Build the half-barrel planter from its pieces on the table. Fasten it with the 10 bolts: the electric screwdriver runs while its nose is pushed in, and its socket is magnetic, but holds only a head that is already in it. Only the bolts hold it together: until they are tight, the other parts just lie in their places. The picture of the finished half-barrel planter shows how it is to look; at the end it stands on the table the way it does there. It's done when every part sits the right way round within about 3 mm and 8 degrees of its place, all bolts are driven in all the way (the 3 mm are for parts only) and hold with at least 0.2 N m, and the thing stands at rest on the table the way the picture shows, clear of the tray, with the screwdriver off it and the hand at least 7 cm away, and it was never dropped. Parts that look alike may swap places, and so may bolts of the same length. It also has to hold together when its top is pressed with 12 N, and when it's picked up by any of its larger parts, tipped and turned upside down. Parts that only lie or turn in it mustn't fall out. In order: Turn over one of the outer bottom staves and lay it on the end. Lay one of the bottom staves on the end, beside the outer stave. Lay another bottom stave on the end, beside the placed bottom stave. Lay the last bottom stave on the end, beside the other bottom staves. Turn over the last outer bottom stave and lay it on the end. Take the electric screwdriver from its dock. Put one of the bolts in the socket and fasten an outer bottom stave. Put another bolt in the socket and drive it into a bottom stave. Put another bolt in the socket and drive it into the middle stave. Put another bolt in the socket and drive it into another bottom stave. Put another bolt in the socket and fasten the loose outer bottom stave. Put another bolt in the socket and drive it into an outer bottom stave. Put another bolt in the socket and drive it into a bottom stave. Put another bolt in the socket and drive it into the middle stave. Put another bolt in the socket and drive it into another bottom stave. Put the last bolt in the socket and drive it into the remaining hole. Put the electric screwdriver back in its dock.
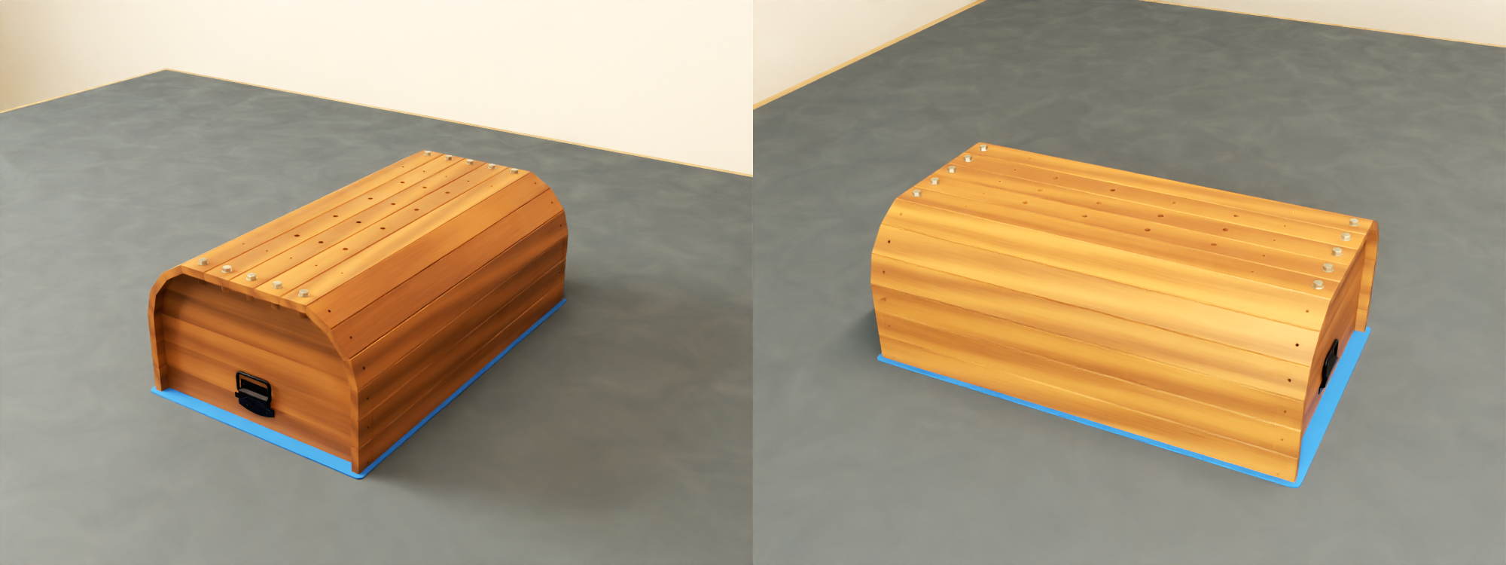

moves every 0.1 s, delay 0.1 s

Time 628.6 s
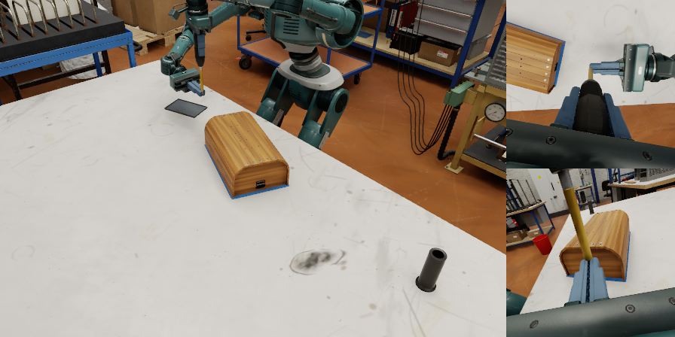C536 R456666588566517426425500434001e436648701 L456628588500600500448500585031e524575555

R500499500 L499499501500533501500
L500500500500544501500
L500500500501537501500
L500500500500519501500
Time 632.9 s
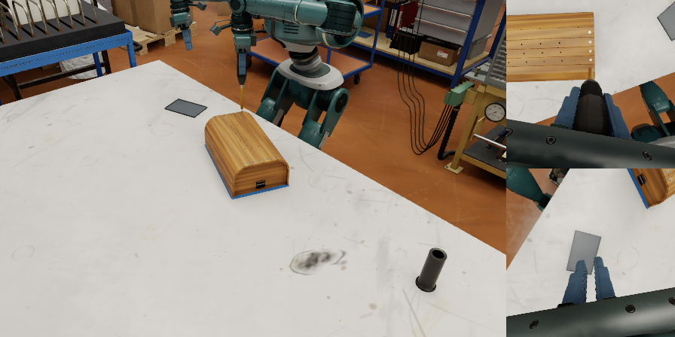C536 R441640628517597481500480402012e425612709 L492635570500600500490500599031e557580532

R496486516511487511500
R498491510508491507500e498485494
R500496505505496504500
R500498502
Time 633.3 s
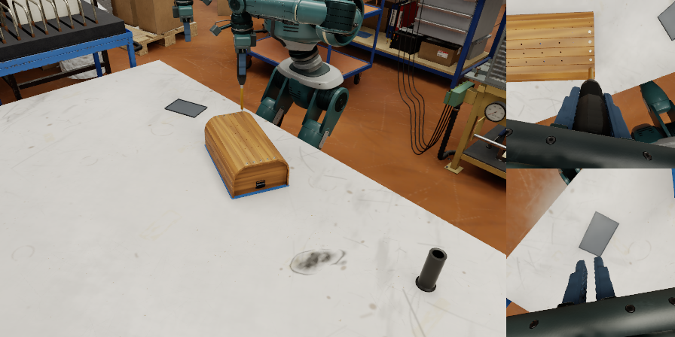C536 R439634635500600499521499402012e424605705 L492635570500600500490501599031e557579532

hold
hold
hold
hold
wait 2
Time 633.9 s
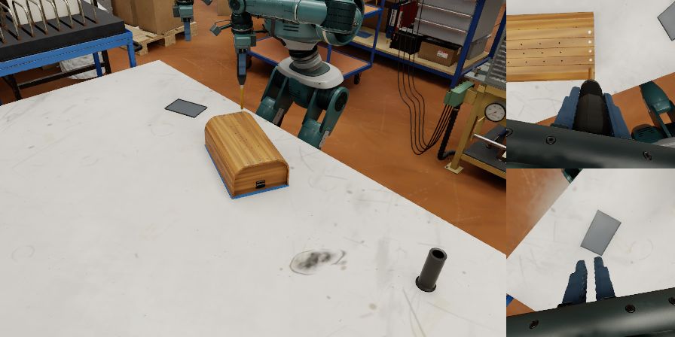C536 R439634636499600500521500402012e424604704 L492636570500600500490500599031e557579532

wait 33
L500500501
L500501501
L500502501
L501502501
L501502501
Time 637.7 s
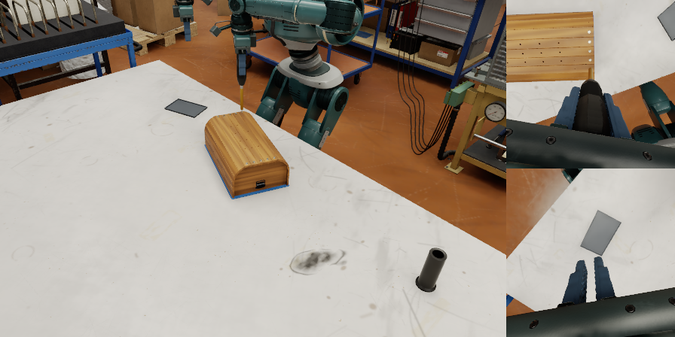C536 R439634636499600500521500402012e424604704 L492636570500600500490500599031e557579532

hold
hold
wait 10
L500501501
L500502501
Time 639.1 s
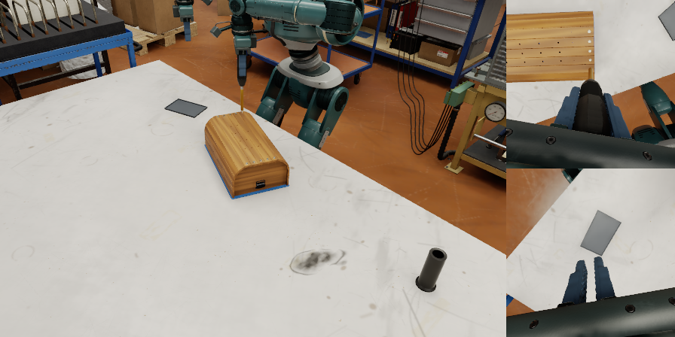C536 R439634636499600500521500402012e424604704 L492637570500600499490501599031e557579532

L501502501501500500500
L501501500
L500501500
L500501500
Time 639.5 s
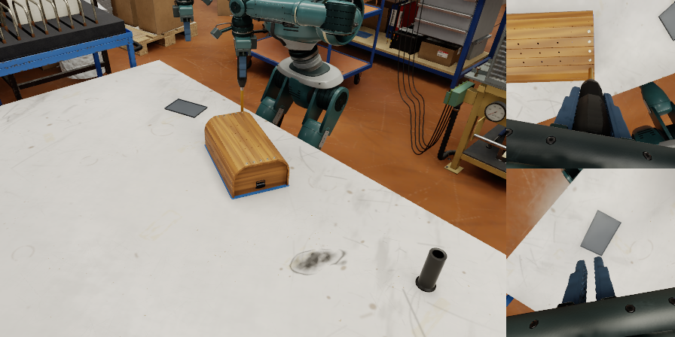C536 R439634636499600500521500402012e424604704 L492638570500600499490500599031e557580532

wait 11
L500501501
L500503500
L500505500
L500505500
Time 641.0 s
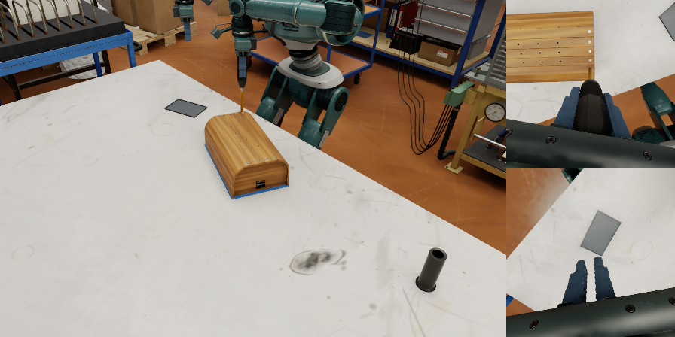C536 R439634636499600500521500402012e424604704 L492638570500600499490501599031e557580532

L500505500
hold
hold
hold
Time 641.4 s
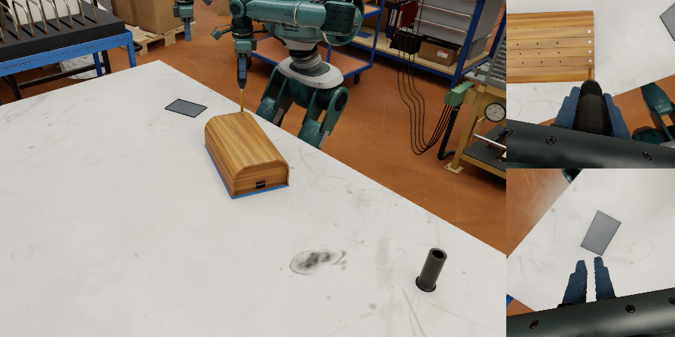C536 R439634636499600500521500402012e424604704 L492639570500600499490501599031e557581532

hold
hold
hold
hold
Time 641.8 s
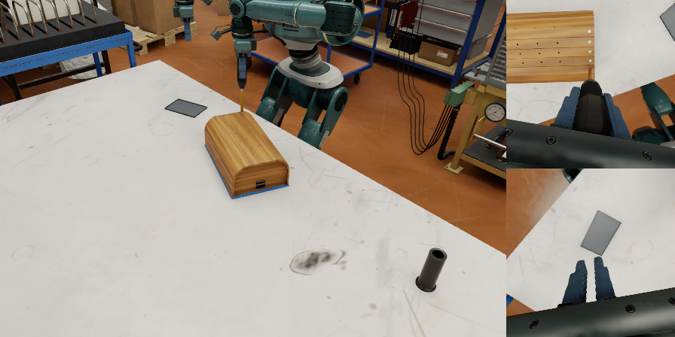C536 R439634636499600500521500402012e424604704 L492639570500600499490501599031e557581532

L500504500
hold
L500505500
hold
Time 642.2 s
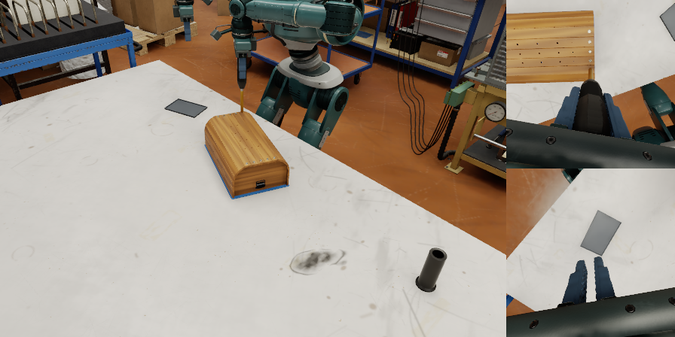C536 R439634636499600500521500402012e424604704 L492639570500600500490500599031e557581532

hold
hold
hold
hold
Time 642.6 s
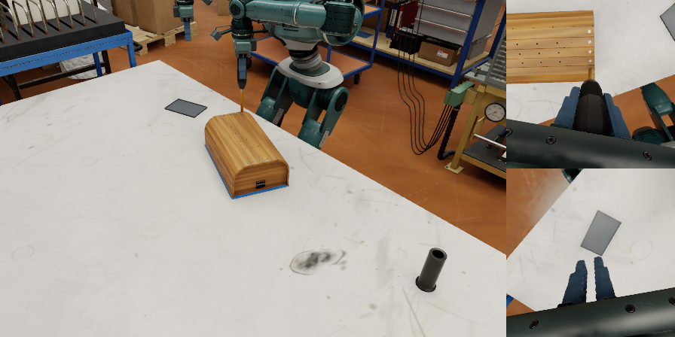C536 R439634636499600500521500402012e424604704 L492639570500600500490500599031e556581532

L501504501
hold
hold
hold
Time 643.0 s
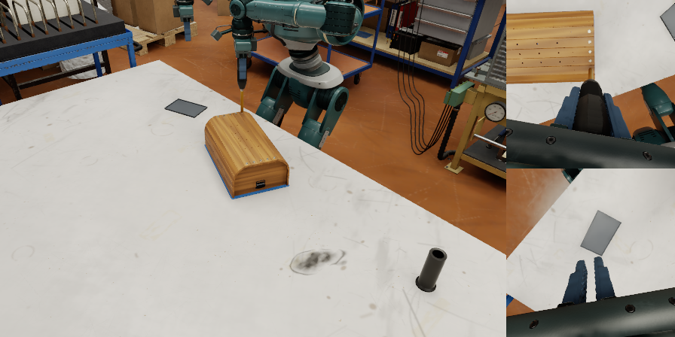C536 R439634636499600500521500402012e424604704 L492640570500600499490501599031e557581532

L500504500
hold
hold
hold
